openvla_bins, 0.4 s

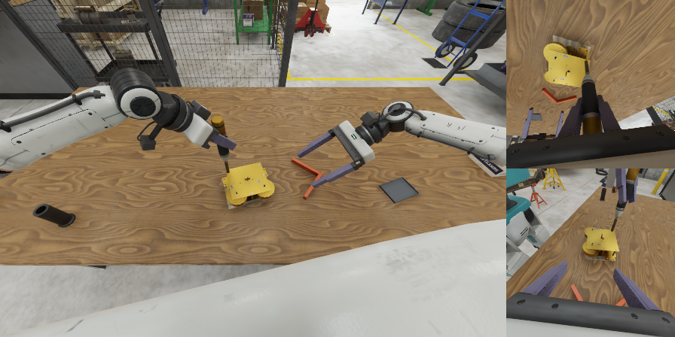R 177 -1 553, -75 51 42, -21 -79 58, 110. L -77 -80 512, 43 16 89, -67 -60 44, 32. Base. Head -12 54. Camera 575, 0 -59 -81

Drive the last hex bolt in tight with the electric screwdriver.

128 128 128 128 128 128 218 128 123 120 128 128 128 43 128 128 128 128 128
